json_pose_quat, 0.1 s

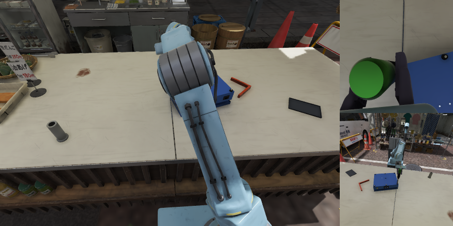R 778 134 253, 77 9 -63, 18 -98 7, 31. Base. Camera 20 180 607, 69 -4 -72, -6 -100 0
{"arm": {"position": [0.778, 0.134, 0.253], "rotation": [0.006, -0.896, -0.096, -0.433], "gripper": 0.031}, "base": [0.000, 0.000, 0.000]}

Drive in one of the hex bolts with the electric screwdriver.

{"arm": {"position": [0.778, 0.135, 0.253], "rotation": [0.005, -0.897, -0.096, -0.431], "gripper": 0.000}}
